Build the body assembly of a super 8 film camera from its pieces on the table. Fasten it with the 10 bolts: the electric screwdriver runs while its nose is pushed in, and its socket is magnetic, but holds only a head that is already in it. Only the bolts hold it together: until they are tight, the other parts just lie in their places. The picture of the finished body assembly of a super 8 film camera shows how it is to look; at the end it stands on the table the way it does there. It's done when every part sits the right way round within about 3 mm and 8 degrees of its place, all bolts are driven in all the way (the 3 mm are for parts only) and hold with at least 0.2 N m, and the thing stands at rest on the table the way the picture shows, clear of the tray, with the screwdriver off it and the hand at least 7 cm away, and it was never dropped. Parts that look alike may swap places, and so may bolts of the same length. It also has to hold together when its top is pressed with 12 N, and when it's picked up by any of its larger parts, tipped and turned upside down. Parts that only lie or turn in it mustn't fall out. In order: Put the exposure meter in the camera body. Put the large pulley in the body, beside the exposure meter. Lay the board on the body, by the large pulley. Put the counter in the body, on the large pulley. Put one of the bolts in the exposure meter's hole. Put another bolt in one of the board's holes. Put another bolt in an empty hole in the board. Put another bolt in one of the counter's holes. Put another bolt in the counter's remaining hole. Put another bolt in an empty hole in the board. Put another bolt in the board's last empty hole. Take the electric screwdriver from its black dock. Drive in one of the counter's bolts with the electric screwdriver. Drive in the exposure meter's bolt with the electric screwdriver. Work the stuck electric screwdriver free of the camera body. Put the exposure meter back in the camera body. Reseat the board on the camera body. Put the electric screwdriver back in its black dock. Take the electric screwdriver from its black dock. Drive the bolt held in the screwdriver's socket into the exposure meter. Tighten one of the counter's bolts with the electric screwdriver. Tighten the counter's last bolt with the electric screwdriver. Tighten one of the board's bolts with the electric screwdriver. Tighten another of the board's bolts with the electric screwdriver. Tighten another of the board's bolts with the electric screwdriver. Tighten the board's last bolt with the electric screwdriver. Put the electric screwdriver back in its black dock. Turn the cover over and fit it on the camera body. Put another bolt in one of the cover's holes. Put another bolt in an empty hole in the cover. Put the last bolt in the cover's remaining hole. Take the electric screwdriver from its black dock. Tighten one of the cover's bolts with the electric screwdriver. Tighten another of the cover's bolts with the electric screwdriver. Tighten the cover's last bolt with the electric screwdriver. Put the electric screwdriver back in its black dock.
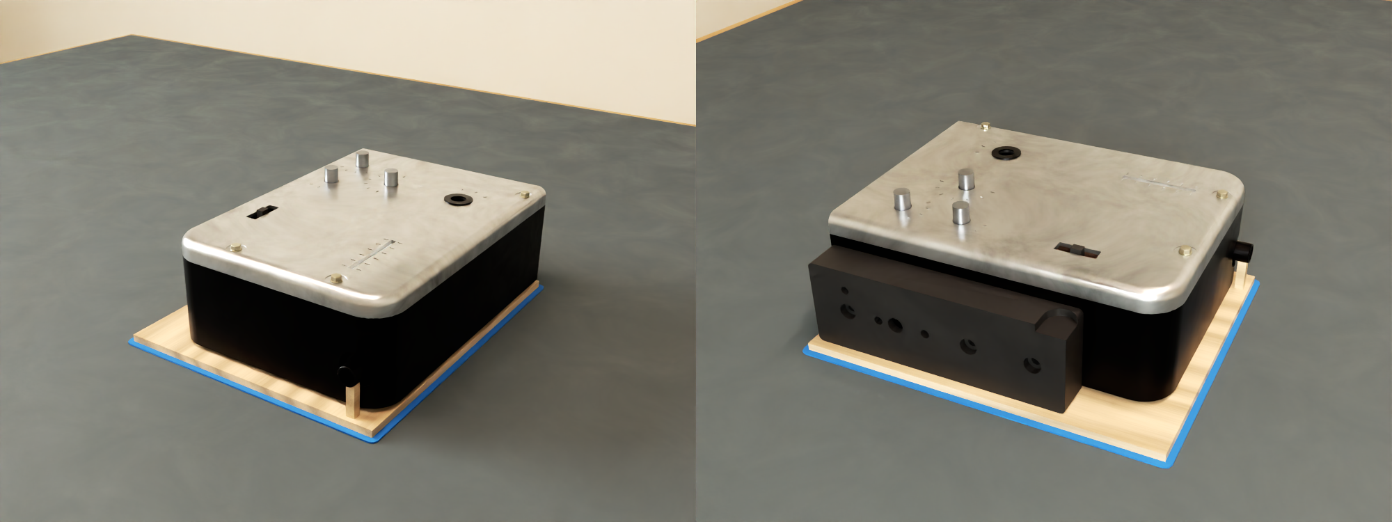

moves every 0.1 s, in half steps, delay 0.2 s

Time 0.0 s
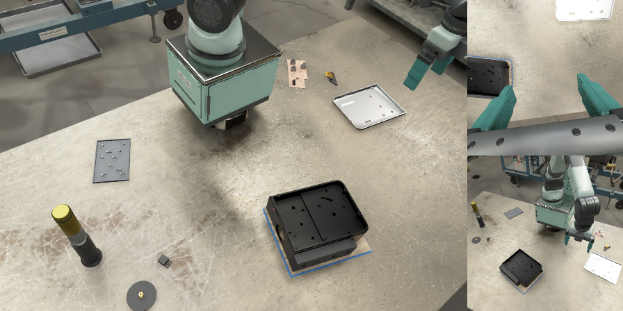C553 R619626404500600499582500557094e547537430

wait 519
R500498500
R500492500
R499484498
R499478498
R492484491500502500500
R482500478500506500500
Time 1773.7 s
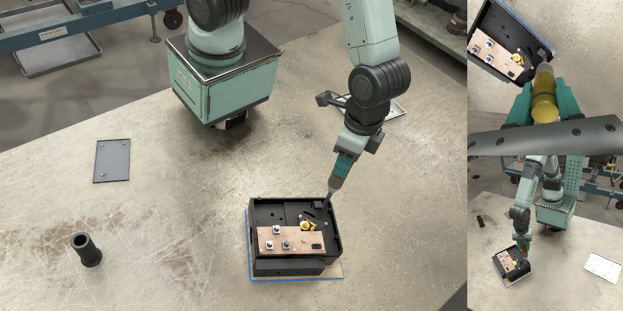C553 R571651356507600495557500582033e534538411

hold
hold
hold
hold
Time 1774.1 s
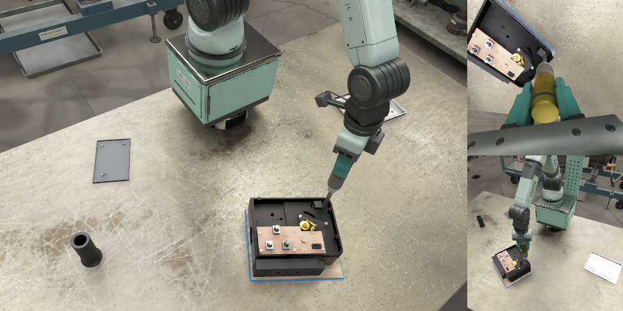C553 R571651356507600495557500582033e534538410

hold
hold
R496518500503500498500
R493518500505500497500
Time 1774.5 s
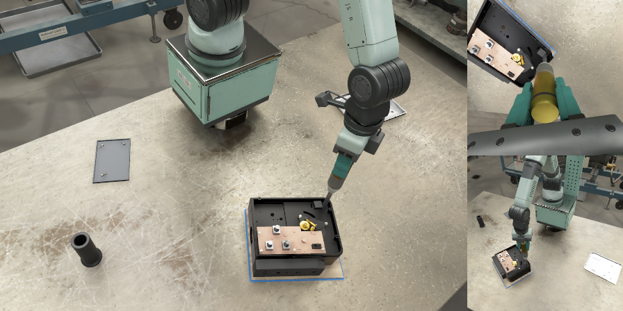C553 R571651356507600495557500582033e534538410

R492518498507500496500
R492518498507500493500
R492518498507500493500
hold
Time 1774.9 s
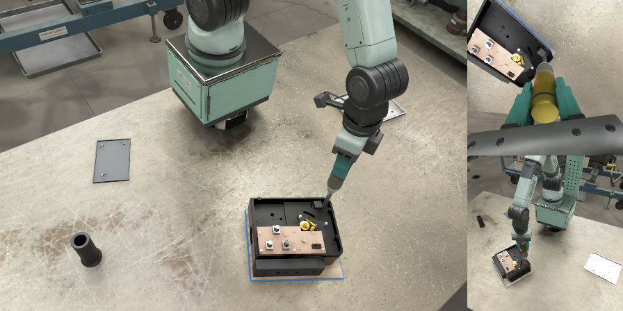C553 R570651356508600496557498582033e533538409

hold
hold
hold
hold
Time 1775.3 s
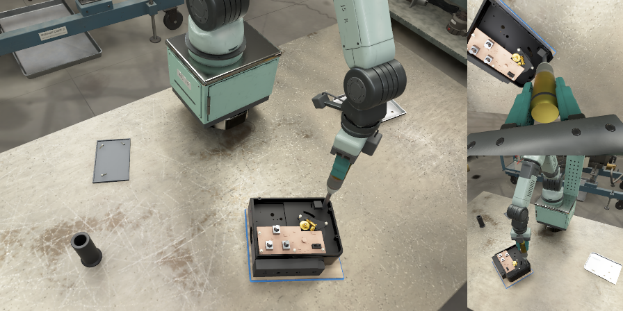C553 R570651356509600496557498582033e533538409

hold
hold
hold
hold
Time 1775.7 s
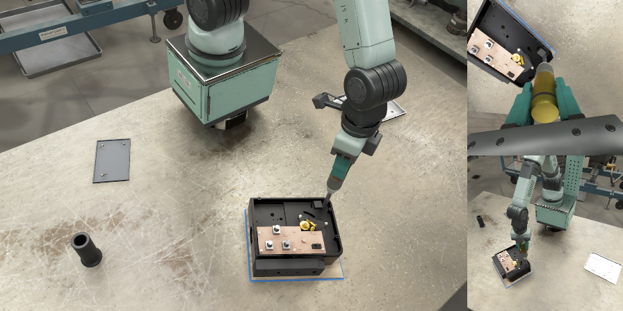C553 R570651356509600496557498582033e533538409

hold
R493518500508500495500
R492518498510500494500
R492518498
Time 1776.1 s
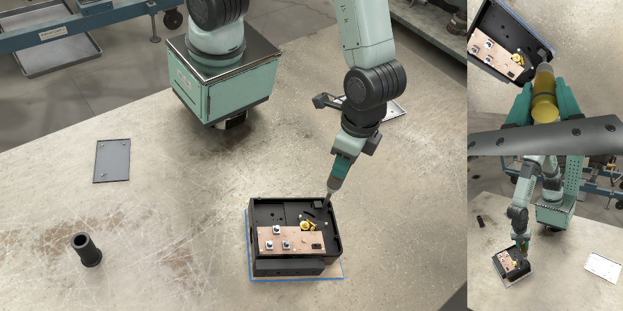C553 R570651356509600496557498582033e533538409

R492520498510502494500
R492520498
hold
hold
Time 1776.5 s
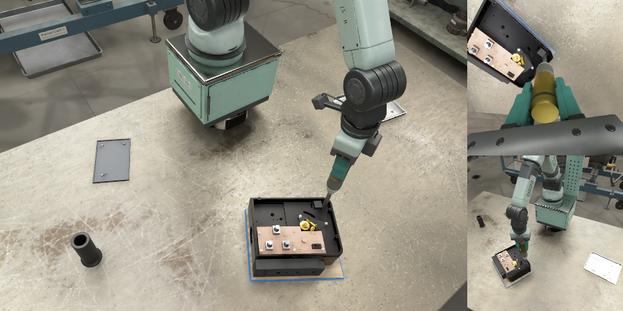C553 R570651355509600497557497582033e533538409

hold
R492520498510500494500
hold
hold
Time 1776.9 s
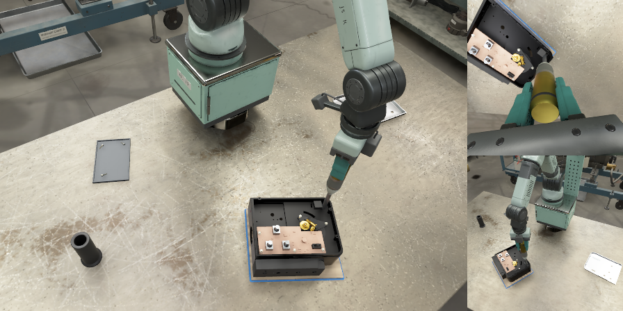C553 R569651355510600497557497582033e532538408

hold
hold
hold
R491520501507500493500
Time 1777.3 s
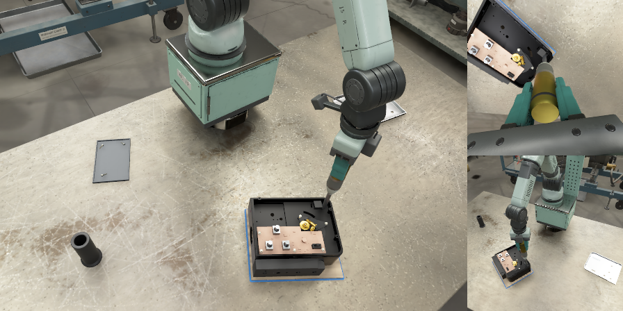C553 R569651355510599497557497582033e532538408

R489520502506500491500
R485520507503500489500
R483520511500500488500
hold
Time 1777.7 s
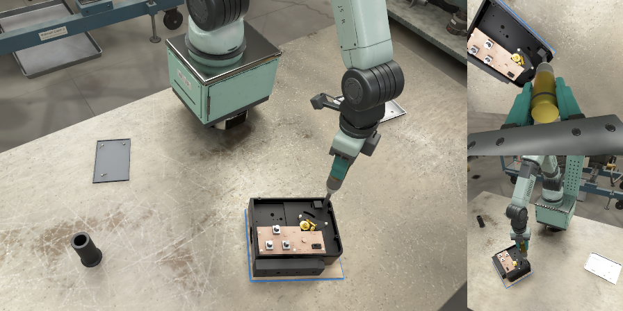C553 R569651355510599497557497582033e532537409

R500498500500500500500
hold
hold
hold
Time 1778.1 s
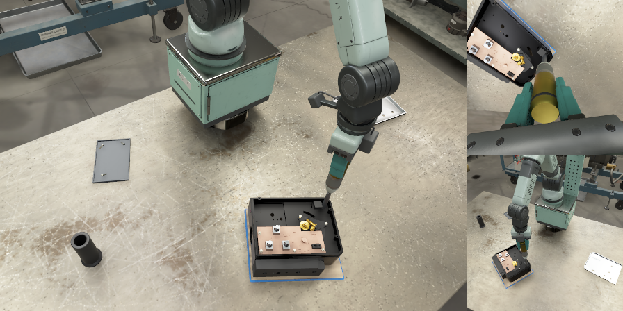C553 R569650357510599494556499583033e532536411

hold
hold
hold
R493508497
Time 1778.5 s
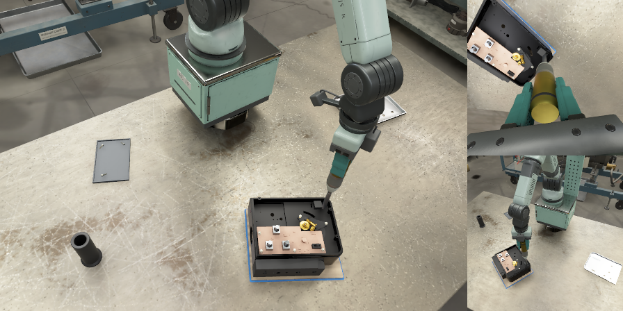C553 R569650357510599494556499583033e532536411

R495510496
R495512496
R495514496501502494500
R495514496
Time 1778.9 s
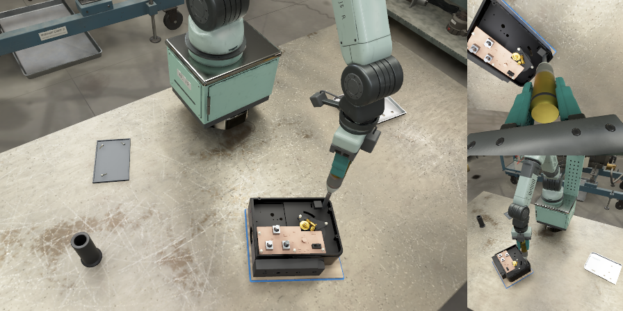C553 R570650356510599494556499583033e532537410

hold
hold
hold
hold
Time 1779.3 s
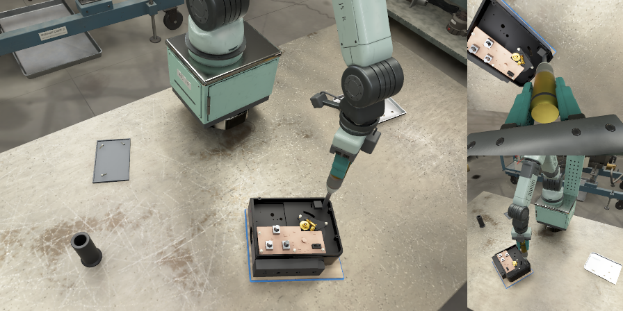C553 R570651356510599495556499583033e532537410

hold
hold
hold
hold
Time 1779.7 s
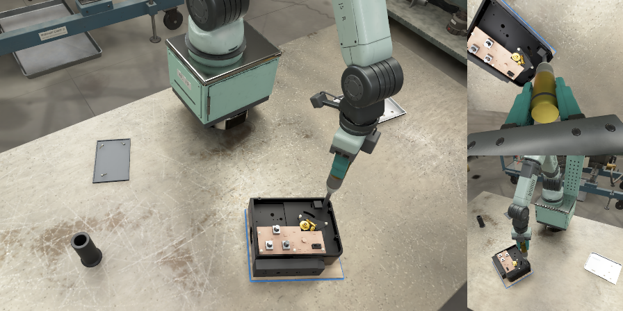C553 R570651356510599495556499583033e532537410

hold
hold
R498516497502502496500
hold
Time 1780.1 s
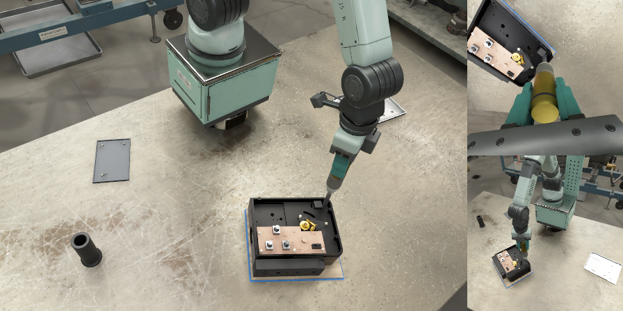C553 R570651356510599495556499583033e532537410

R499518498502500496500
R500518500
R500518500502500496500
hold
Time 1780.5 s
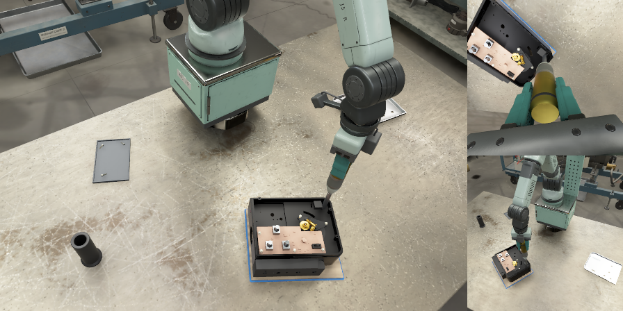C553 R570651356509599495556499583033e533537410

R497518499502500496500
hold
hold
hold
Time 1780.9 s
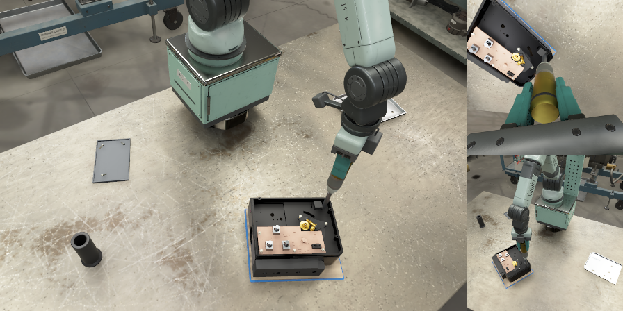C553 R570651356509599495556499583033e533537410

hold
hold
hold
hold
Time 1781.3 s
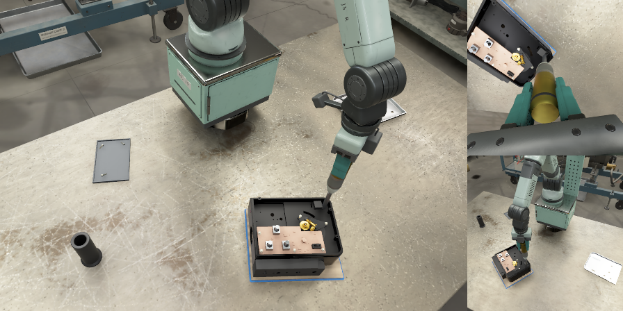C553 R570651356509599495556499583033e533537410

R498518501501500497500
R500518504498500497500
R500518504496500498500
R502518503
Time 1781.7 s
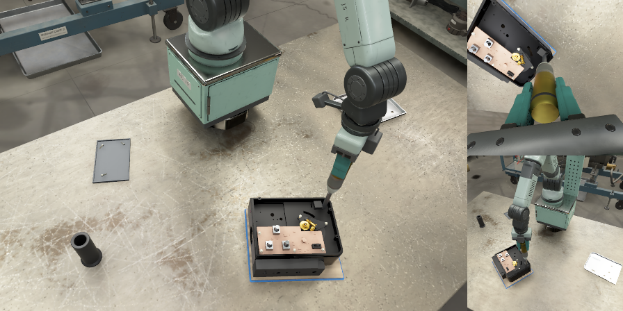C553 R570651356509599495556499583033e533537410

hold
hold
hold
R500498500500500500500
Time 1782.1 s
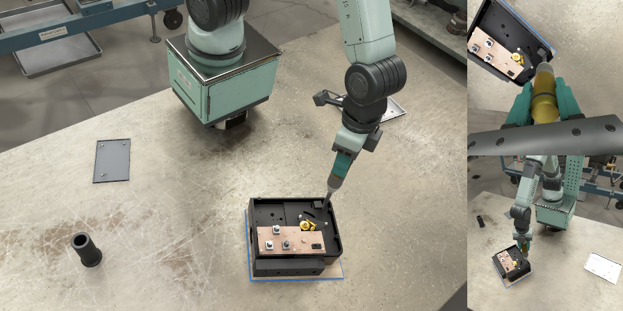C553 R570651357508599493556501583033e534537411

hold
hold
hold
hold
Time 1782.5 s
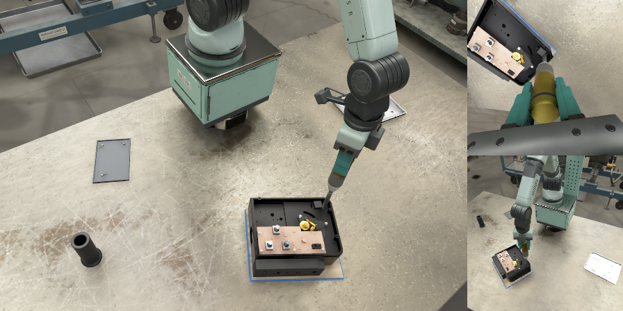C553 R571650357508599493556502583033e534537412

hold
hold
hold
hold
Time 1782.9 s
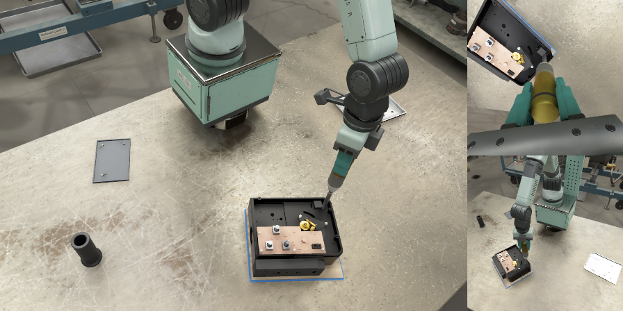C553 R571650357508599493556502583033e534537412

hold
hold
hold
hold
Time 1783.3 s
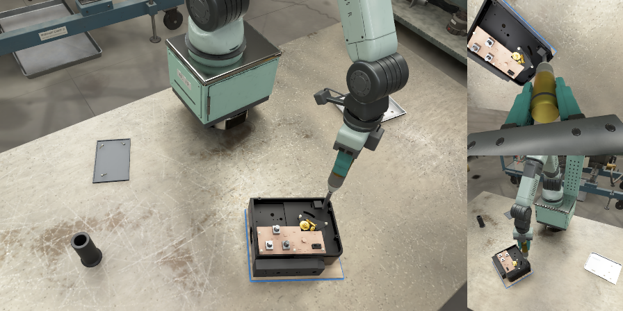C553 R571650357508599493556502583033e534537412

hold
hold
hold
hold
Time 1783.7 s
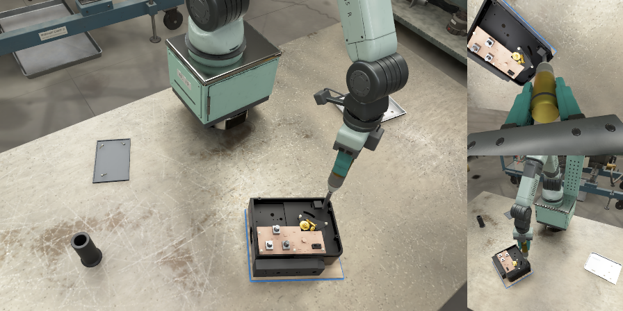C553 R571650357508599493556502583033e534536412

hold
hold
hold
hold
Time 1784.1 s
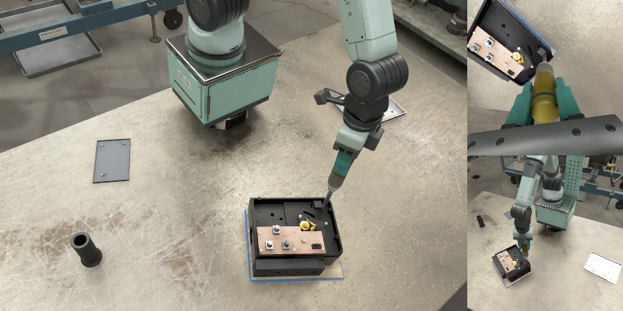C553 R571650357508599493556502583033e534537412

hold
hold
hold
hold
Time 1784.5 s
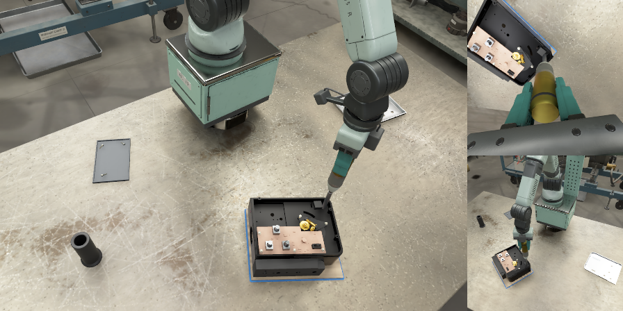C553 R571650357508599493556502583033e534536412

hold
hold
hold
hold
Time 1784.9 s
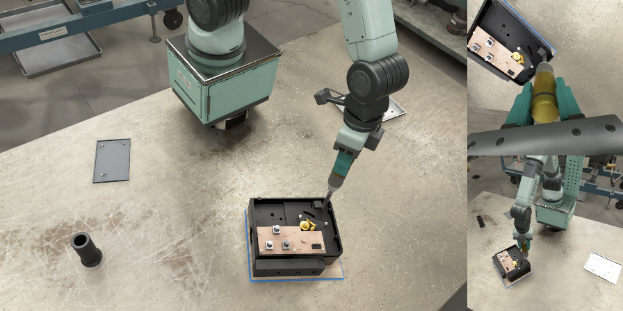C553 R571650357508599493556502583033e534537412

hold
hold
hold
R499506498
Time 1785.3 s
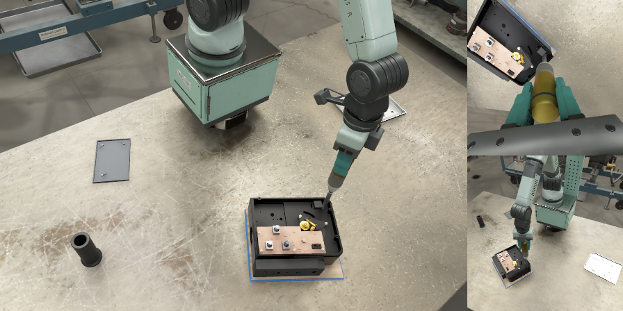C553 R571650357508599493556502583033e534537412

R497504499
hold
R497504499
hold
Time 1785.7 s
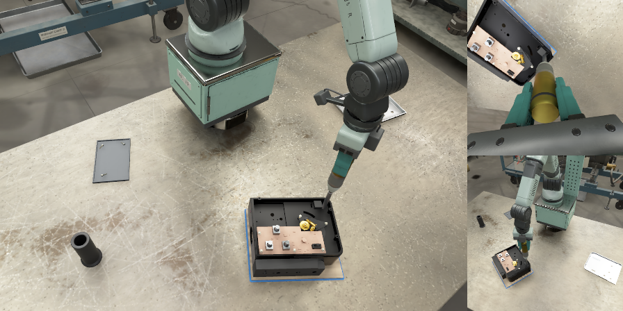C553 R571650357508599493555502583033e534537412

hold
hold
hold
hold
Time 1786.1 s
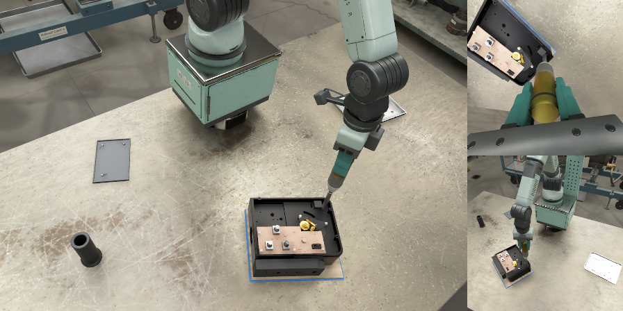C553 R571650357508599493555502583033e534537412

hold
hold
hold
hold
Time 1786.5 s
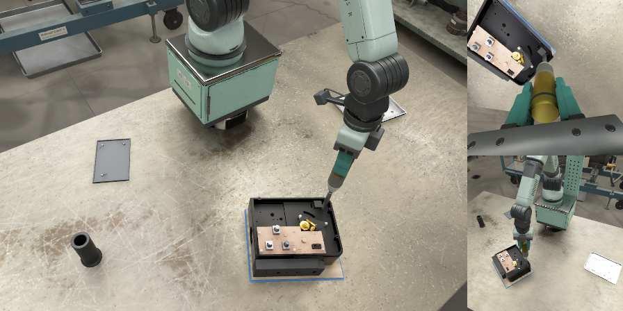C553 R571650357508599493555502583033e534537412

hold
hold
hold
hold
